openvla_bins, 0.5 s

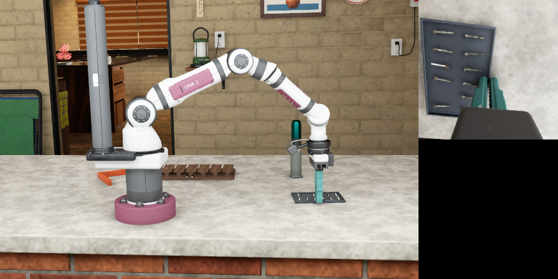R 322 172 1624, 4 98 19, 1 18 -98, 3. Camera 487, -2 -98 -18

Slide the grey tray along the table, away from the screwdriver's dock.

103 129 116 128 128 128 0
